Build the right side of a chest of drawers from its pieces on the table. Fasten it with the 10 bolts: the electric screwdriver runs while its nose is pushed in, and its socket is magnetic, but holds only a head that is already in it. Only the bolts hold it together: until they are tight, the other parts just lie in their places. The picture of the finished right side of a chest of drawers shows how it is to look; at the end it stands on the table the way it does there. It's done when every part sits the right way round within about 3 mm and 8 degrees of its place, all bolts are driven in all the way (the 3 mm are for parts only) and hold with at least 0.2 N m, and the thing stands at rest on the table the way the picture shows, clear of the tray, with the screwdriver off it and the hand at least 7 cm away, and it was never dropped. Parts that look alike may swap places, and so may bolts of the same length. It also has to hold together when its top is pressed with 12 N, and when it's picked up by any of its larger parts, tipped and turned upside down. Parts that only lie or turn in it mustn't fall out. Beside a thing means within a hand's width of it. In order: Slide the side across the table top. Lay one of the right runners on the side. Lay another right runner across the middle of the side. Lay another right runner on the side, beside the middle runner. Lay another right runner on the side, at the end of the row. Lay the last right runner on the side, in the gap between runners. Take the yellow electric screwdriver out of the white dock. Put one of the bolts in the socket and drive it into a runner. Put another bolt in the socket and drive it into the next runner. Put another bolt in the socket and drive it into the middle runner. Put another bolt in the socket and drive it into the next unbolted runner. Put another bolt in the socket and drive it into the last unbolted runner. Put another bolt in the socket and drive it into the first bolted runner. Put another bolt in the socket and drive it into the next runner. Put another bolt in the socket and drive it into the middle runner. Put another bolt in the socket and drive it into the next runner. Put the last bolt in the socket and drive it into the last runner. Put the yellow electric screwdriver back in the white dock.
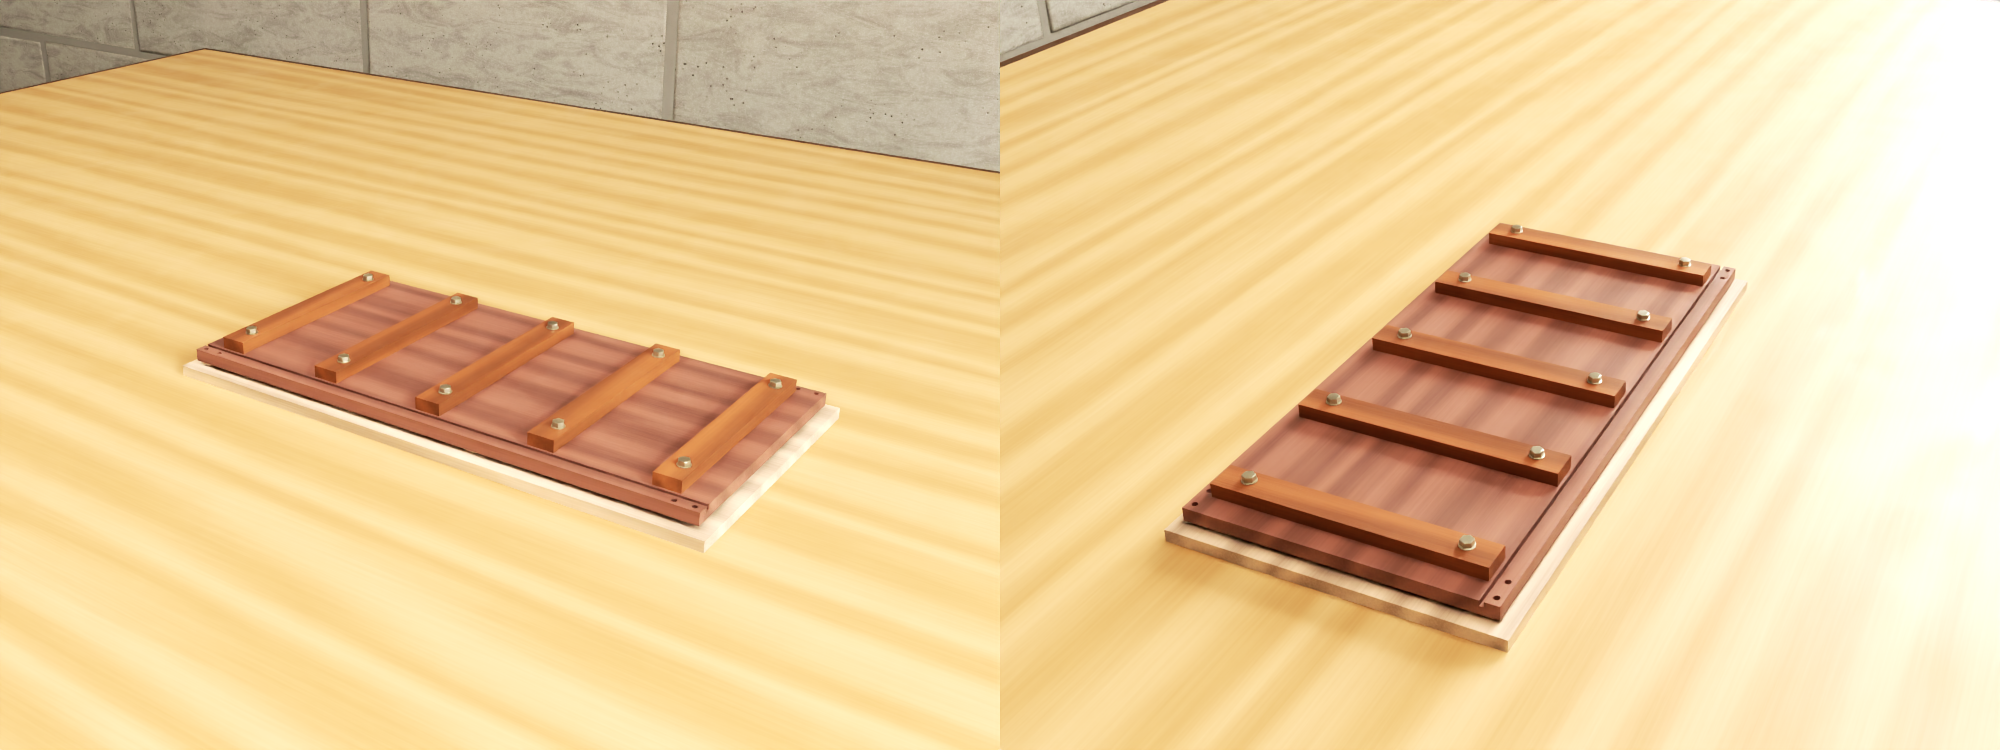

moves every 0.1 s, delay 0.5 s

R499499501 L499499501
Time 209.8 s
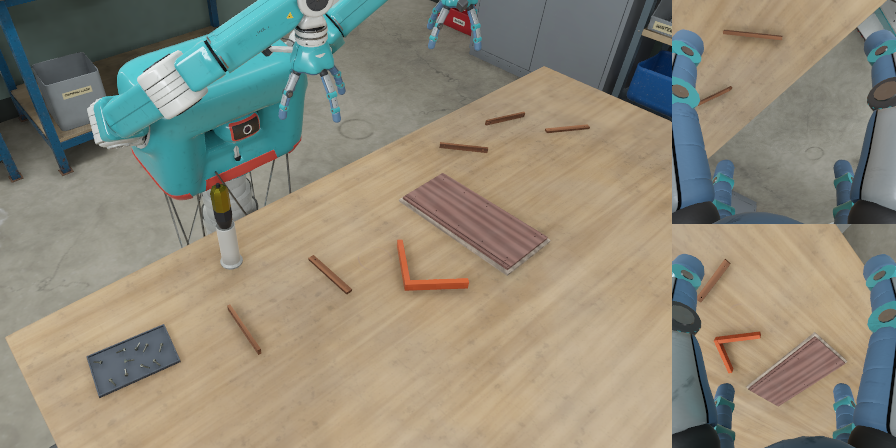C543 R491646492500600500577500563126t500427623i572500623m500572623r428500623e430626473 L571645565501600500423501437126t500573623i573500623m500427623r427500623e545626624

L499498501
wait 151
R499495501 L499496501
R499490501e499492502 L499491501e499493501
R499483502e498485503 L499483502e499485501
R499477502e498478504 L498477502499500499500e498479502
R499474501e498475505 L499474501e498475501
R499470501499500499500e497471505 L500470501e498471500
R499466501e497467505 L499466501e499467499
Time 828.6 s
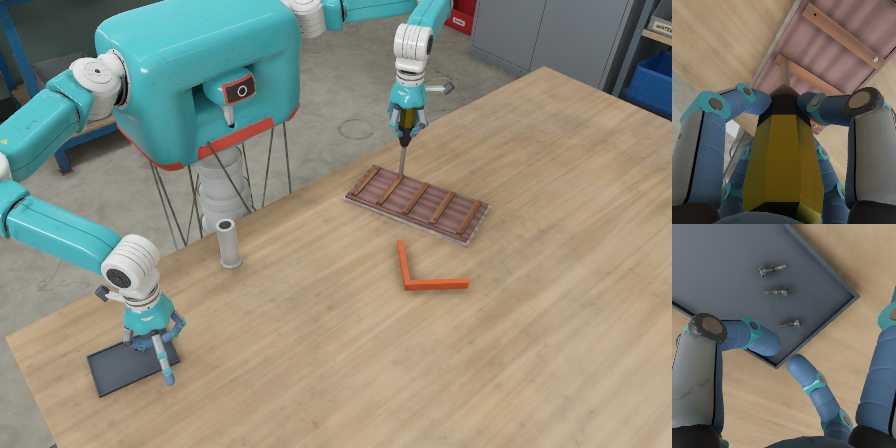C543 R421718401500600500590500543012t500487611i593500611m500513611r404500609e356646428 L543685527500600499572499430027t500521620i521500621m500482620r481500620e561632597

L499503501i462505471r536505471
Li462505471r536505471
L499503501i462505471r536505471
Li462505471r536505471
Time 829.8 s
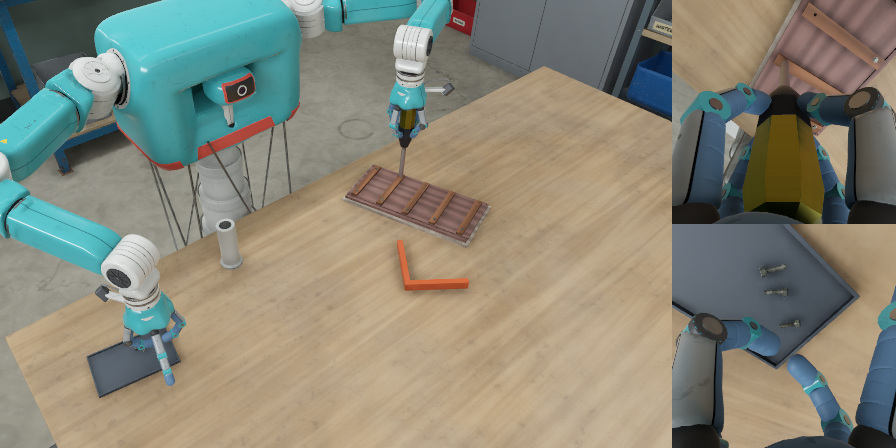C543 R421718401500600500590500543012t500487611i593500611m500513611r404500609e356645428 L543686527500600499572499430027t500521620i521500621m500482620r481500620e562635597

Li462505471r536505471
Li462505471r536505471
L500504502i462505471r536505471
Li462505471r536505471
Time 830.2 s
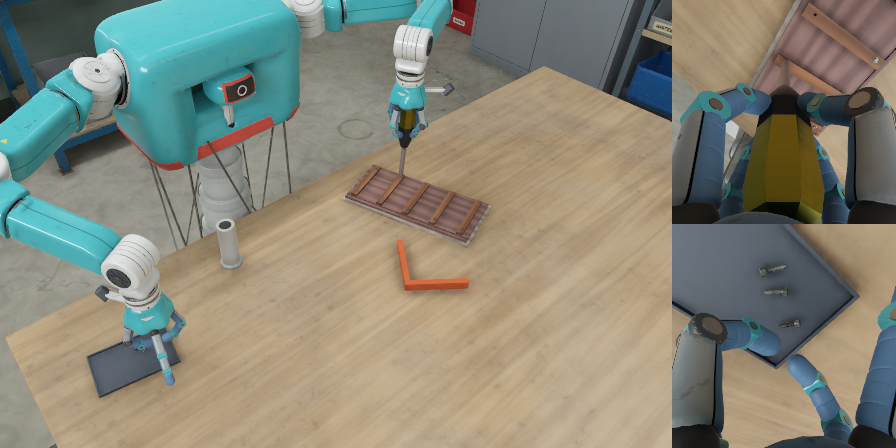C543 R421718401500600500590500543012t500487611i593500611m500513611r404500609e356645428 L543686527500600499572499430027t500521620i521500621m500482620r481500620e562635597

Li462505471r536505471
Li462505471r536505471
L499504501i462505471r536505472
Li462505471r536505472
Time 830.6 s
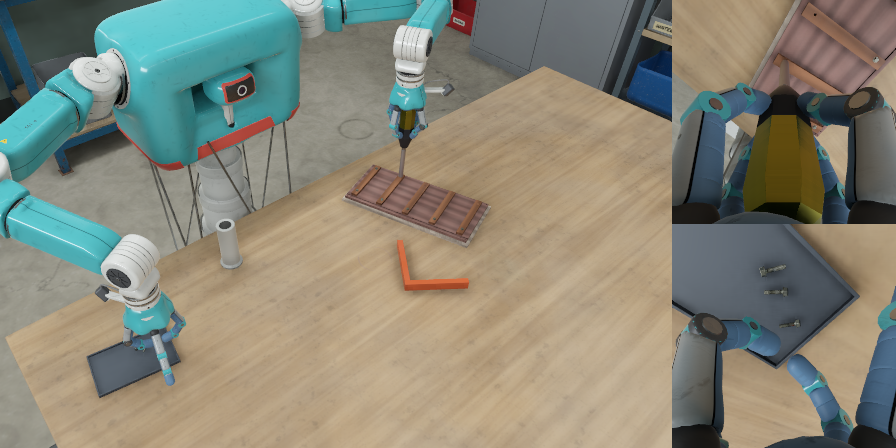C543 R421718401500600500590500543012t500487611i593500611m500513611r404500609e356645428 L542686526500600499572499430027t500521620i521500621m500482620r481500620e562635597

Li462505471r536505472
Li462505471r536505471
Li462505471r536505471
Li462505471r536505472
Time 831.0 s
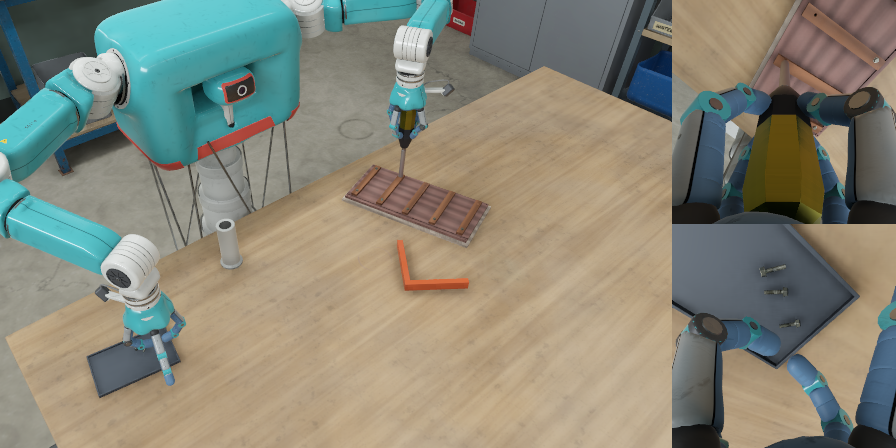C543 R421718401500600500590500543012t500487611i593500611m500513611r404500609e356645428 L543686527500600499572499430027t500521620i521500621m500482620r481500620e562635597

Li462505471r536505472
L500504501i462505471r536505472
Li462505471r536505472
L499504502i462505471r536505472
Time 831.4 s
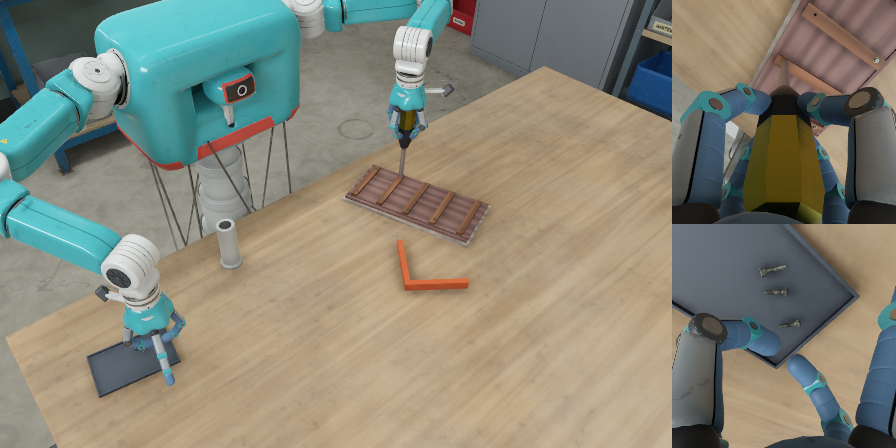C543 R421718401500600500590500543012t500487611i593500611m500513611r404500609e356645428 L542686526500600499572499430027t500521620i521500621m500482620r481500620e562635597

Li462505471r536505472
Li462505471r536505472
Li462505471r536505472
Lt500475485i462505471r536505472
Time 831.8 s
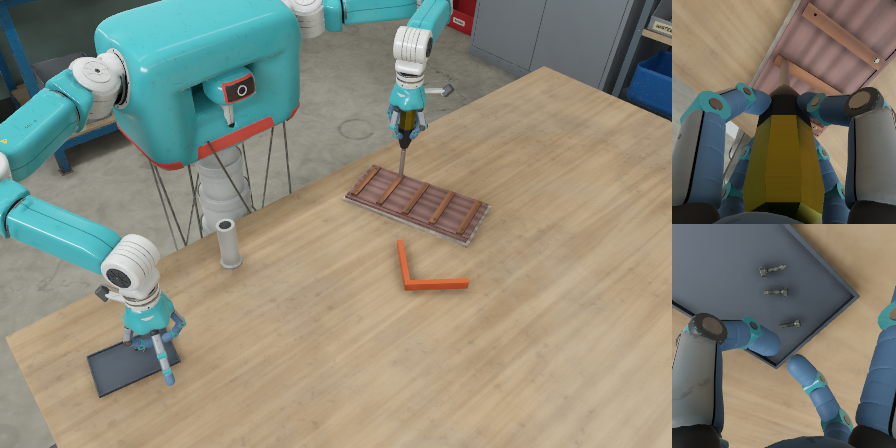C543 R421718401500600500590500543012t500487611i593500611m500513611r404500609e356645428 L543687526500600499572499430027t500521620i521500621m500482620r481500620e562635597

R499500501 Li462505471r536505472
R499502501 L500504501i462505471r536505472
R498504501 Li462505471r536505472
R499504501 Li462505471r536505472
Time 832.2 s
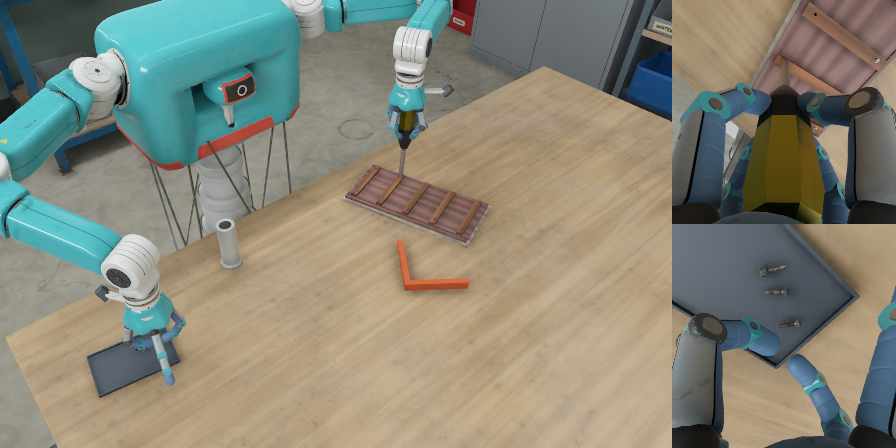C543 R421718401500600500590500543012t500487611i593500611m500513611r404500609e356645428 L542687527500600499572499430027t500521620i521500621m500482620r481500620e562635597

R499504502 Li462505471r536505472
R499504502 Li462505471r536505472
R498505502 Li462505471r536505472
R499504502 Li462505471r536505472
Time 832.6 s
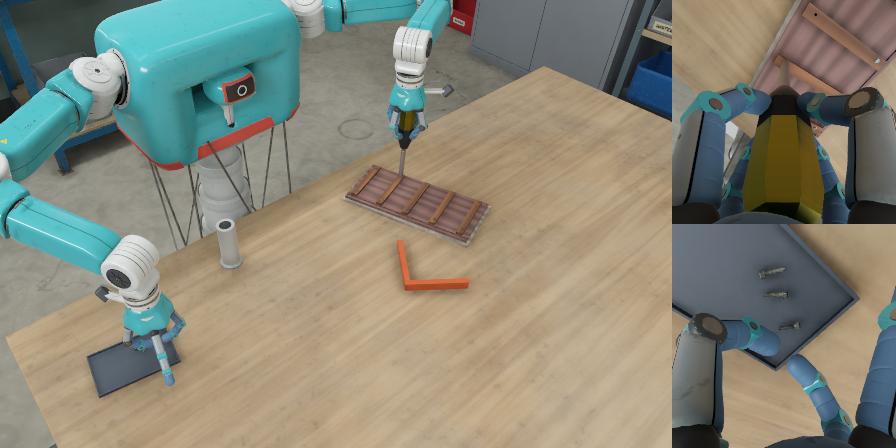C543 R421718401500600500590500543012t500487611i593500611m500513611r404500609e356646428 L542687526500600499572499430027t500521620i521500621m500482620r481500620e562635597

R500504502 Li462505471r536505472
R500504501 Li462505471r536505472
R499503500 Li462505471r536505472
R499503500 Li462505471r536505472
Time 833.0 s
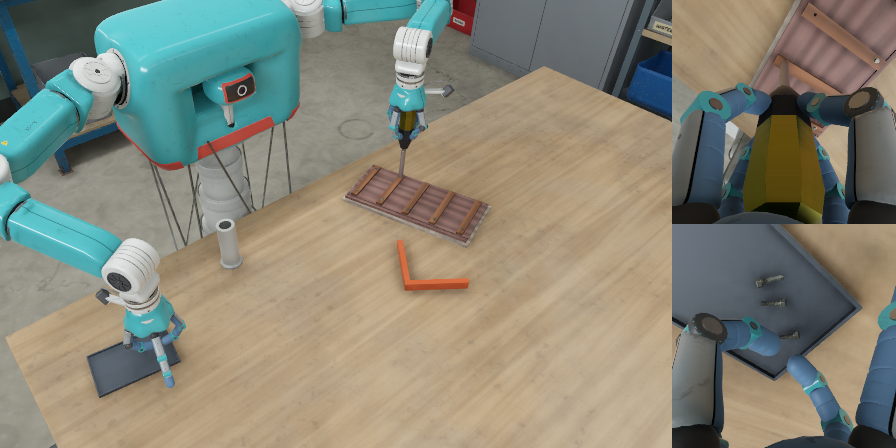C543 R420721401500600500590500543012t500487611i593500611m500513611r404500609e356647428 L542687526500600499572499430027t500521620i521500621m500482620r481500620e562635597

R498502500 Li462505471r536505472
R497501499 Li462505471r536505472
R496501498 Li462505471r536505472
R496501498 Li462505471r536505472
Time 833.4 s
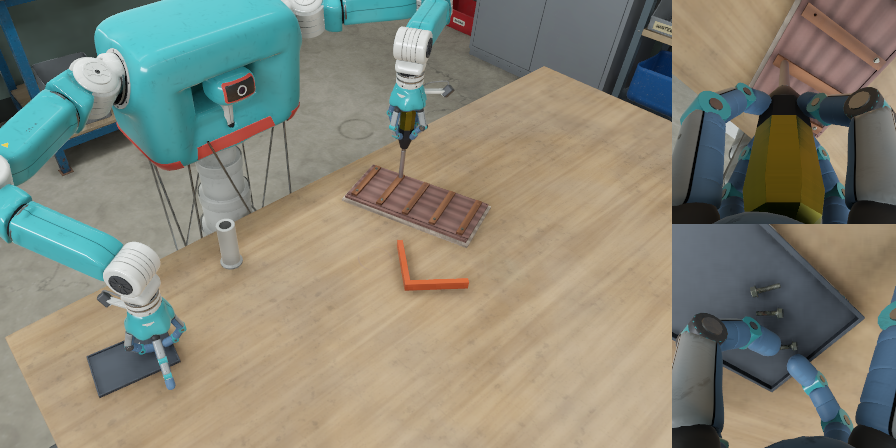C543 R420724402500600500590500543012t500487611i593500611m500513611r404500609e356648428 L542687526500600499572499430027t500521620i521500621m500481620r481500620e562635597

Li462505471r536505472
R498501500500500500500t500504501m500497501 Li462505471r536505472
R499501500m500496500 Li462505471r536505472
Rt500505500m500495500 Li462505471r536505472
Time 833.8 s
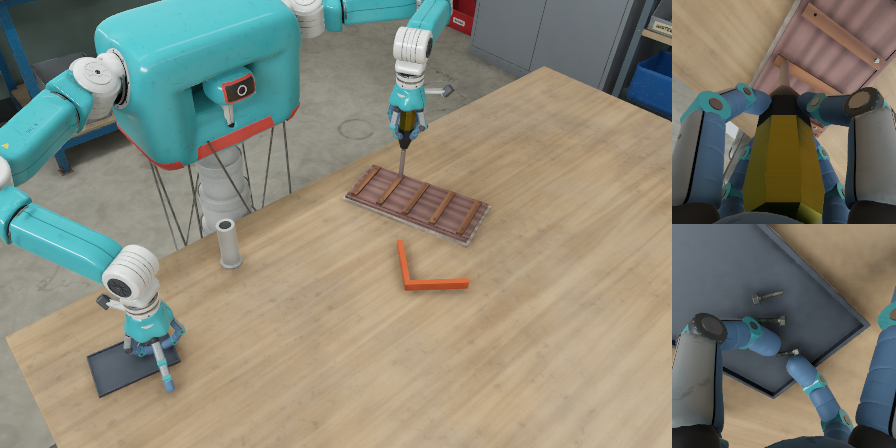C543 R419725402500600500590500543012t500487611i593500611m500512611r404500609e356648428 L542687526500600499572499430027t500521620i521500621m500482620r481500620e562635597

Rt500505500m500495500 Li462505471r536505472
Rt500505500m500495500 Li462505471r536505472
Rm500496501 Li462505471r536505472
Rt500499500m500499500 Li462505471r536505472
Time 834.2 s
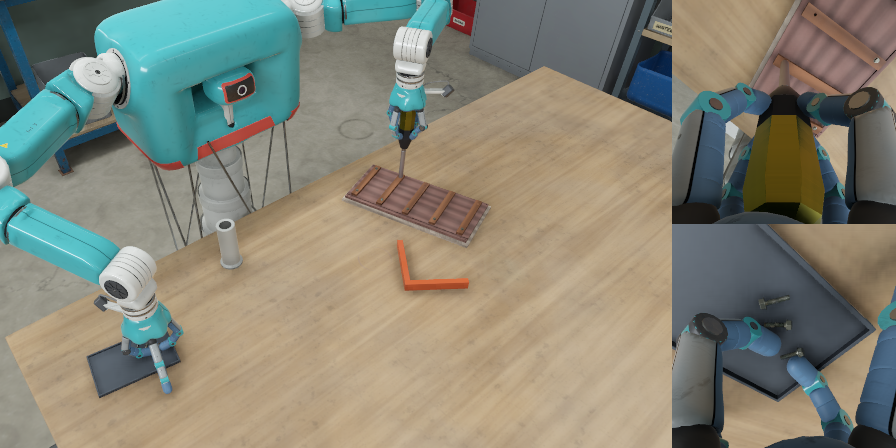C543 R419725401501600500590499543011t500488611i593500611m500513611r404500609e355648429 L542687526500600499572499430027t500521620i521500621m500482620r481500620e562635597

Rt500502498i501500499m500496497r501500501 Li462505471r536505472
Ri499500501m500496496r504500503 Li462505471r536505472
Rt500504498i497500502m500495497r506500505 Li462505471r536505471
Rt500503498i497500502 Lt500475484i462505471r536505471
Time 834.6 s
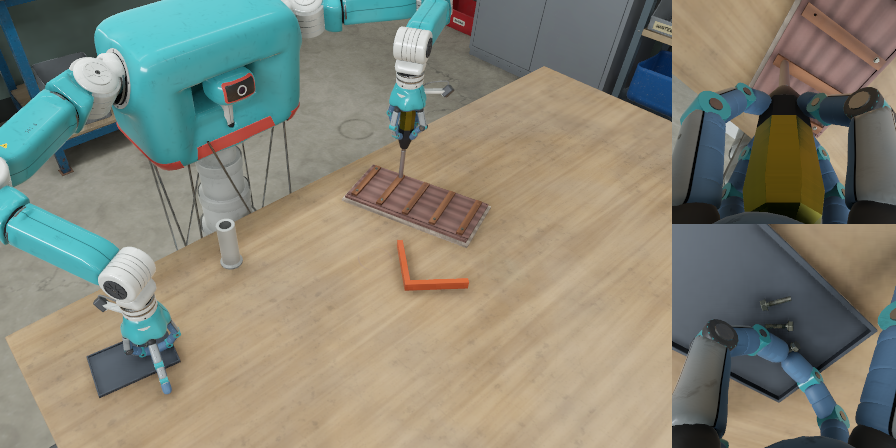C543 R419725401501600500590499543000t500495610i593500611m500507611r404500609e355648429 L542687526500600499572499430027t500521620i521500621m500482620r481500620e562636597

Ri497500502r505500504 Li462505471m500533476r536505471
R499497500t500502499i494500504m500496498r505500504 Li462505471r536505472
R499495500r505500503 Li462505471r536505472
R500491500i494500504r502500502 Li462505471r536505472
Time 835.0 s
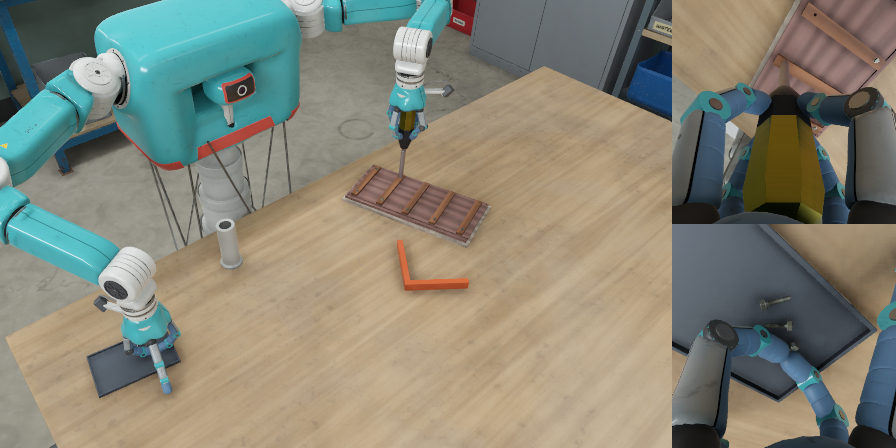C543 R419725401500600500590500543000t500495610i593500612m500506610r404500609e355648429 L542687526500600499572499430027t500521620i521500621m500482620r481500620e562636597

R500489500m500497498 Li462505471r536505472
R500488500r501500500 Li462505471r536505472
R500489501r500500499 Li462505471r536505472
R501490501i501500499r500500499 Li462505471r536505472
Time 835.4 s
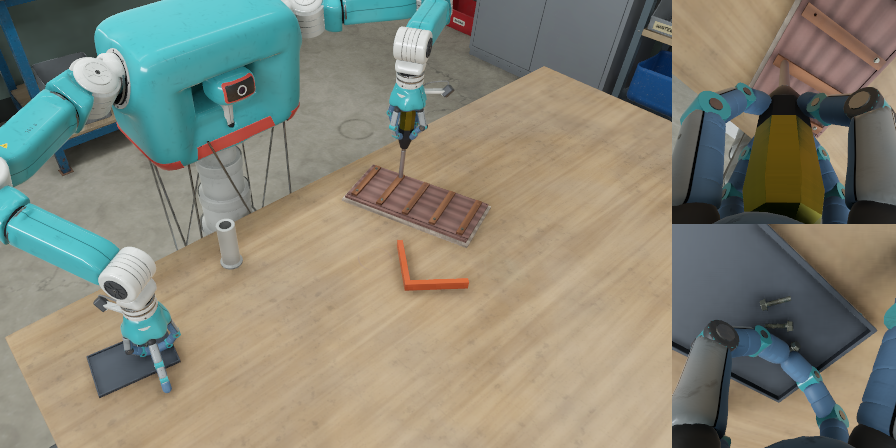C543 R418725401500600500590500543000t500495610i589500614m500507611r411500614e355648429 L542687526500600499572499430027t500521620i521500621m500481620r481500620e562636597

R501492501r501500500 Li462505471r536505472
Rr501500501 Li462505471r536505472
Rr500500501 Li462505471r536505472
Ri501500499 Li462505471r536505471
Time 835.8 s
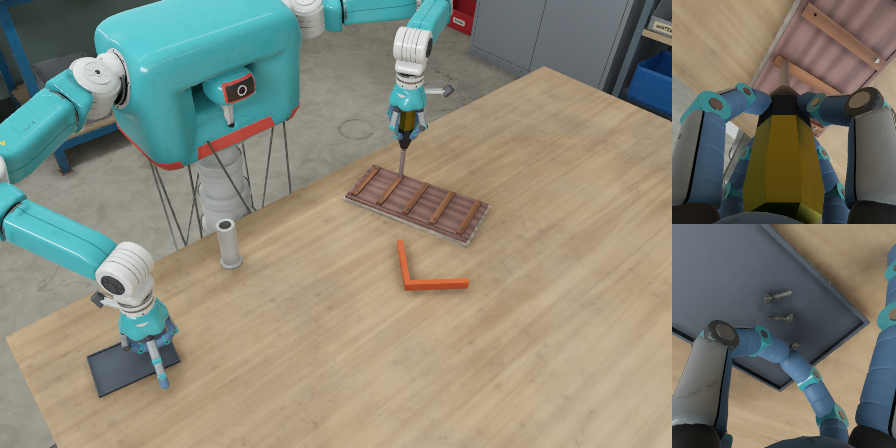C543 R418722401500600500590500543000t500495611i584500618m500506611r413500616e354646429 L542687526500600499572499430027t500521620i521500621m500481620r481500620e562636597

Li462505471r536505471
Rr500500499 Li462505471r536505472
Ri501500500r498500499 Li462505471r536505472
Rr499500499 Li462505471r536505471
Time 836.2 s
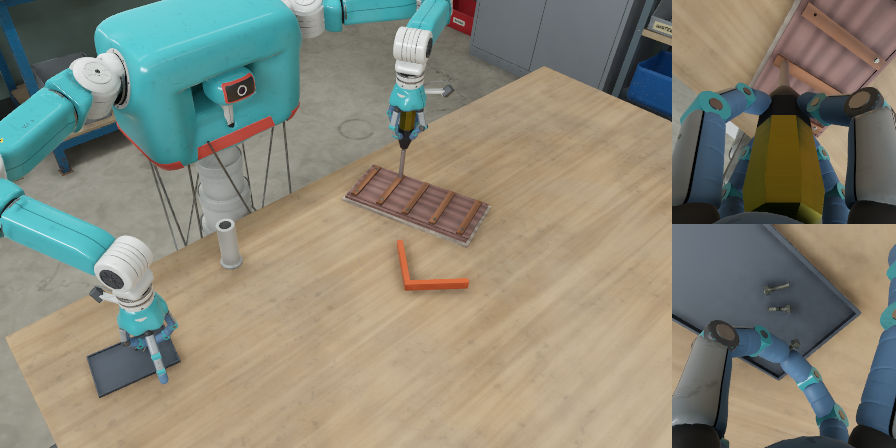C543 R418719401500600500590500543000t500495611i584500617m500506611r415500616e354645429 L542687526500600499572499430027t500521620i521500621m500481620r481500620e562635597

Li462505471r536505471
Rr498500498 Li462505471r536505471
Li462505471r536505471
Li462505471r536505471
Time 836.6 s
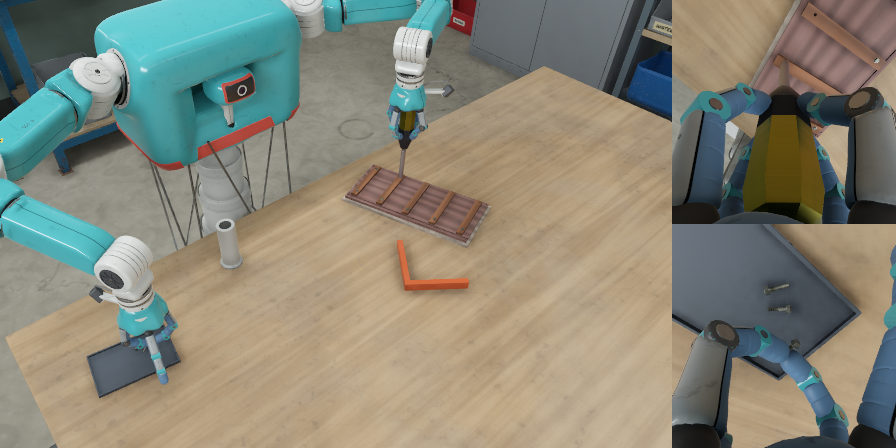C543 R418719401500600500590500543000t500495611i585500616m500506611r414500617e354645429 L542687526500600499572499430027t500521620i521500621m500481620r481500620e562636597

Li462505471r536505471
Li462505471r536505471
Li462505471r536505471
Li462505471r536505471
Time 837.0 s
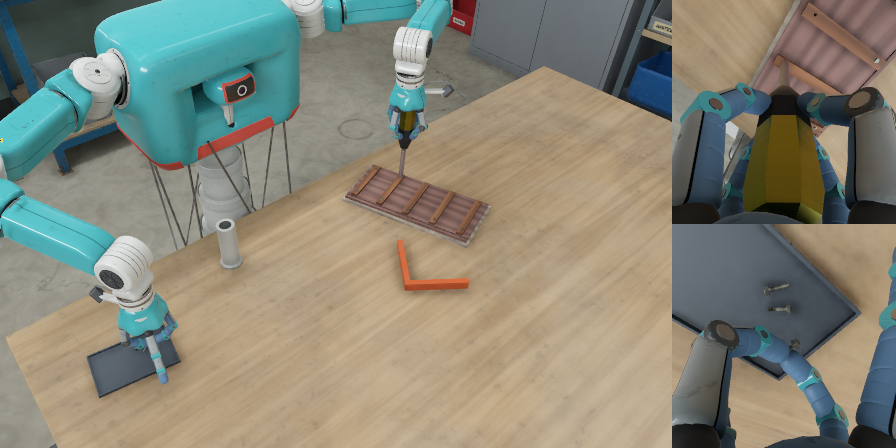C543 R418719401500600500590500543000t500495611i586500616m500506611r415500618e354645429 L542687526500600499572499430027t500521620i521500621m500481620r481500620e562636597

Li462505471r536505471
Li462505471r536505471
Li462505471r536505471
Li462505471r536505471
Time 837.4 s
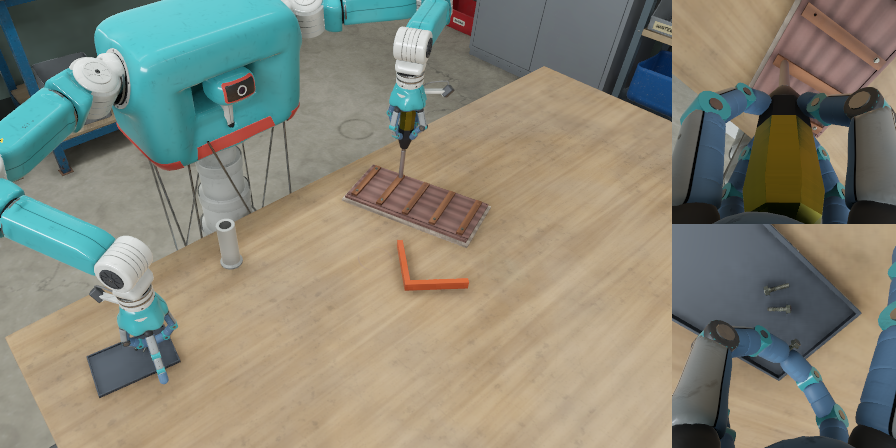C543 R418719401500600500590500543000t500495611i586500616m500506611r414500617e354645429 L542687526500600499572499430027t500521620i521500621m500481620r481500620e562636597

Li462505471r536505471
Li462505471r536505471
Li462505471r536505471
Li462505471r536505471
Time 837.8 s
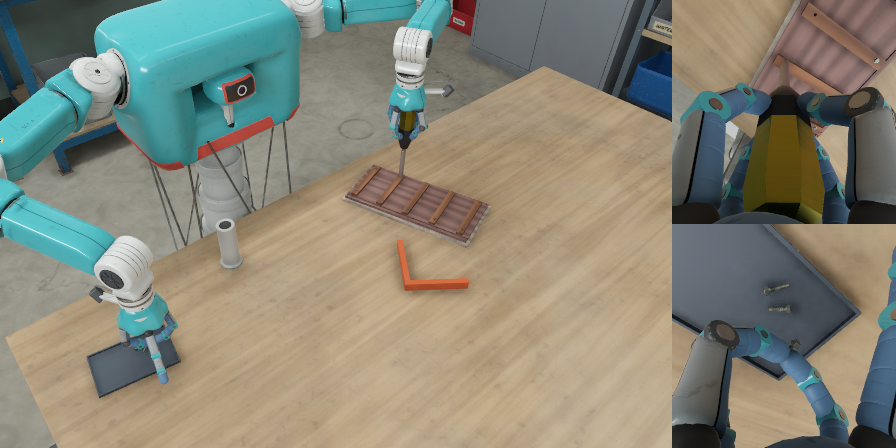C543 R418719401500600500590500543000t500495611i586500616m500506611r414500617e354645429 L542687526500600499572499430027t500521620i521500621m500481620r481500620e562636597

Li462505471r536505471
Li462505471r536505471
Li462505471r536505471
Li462505471r536505471
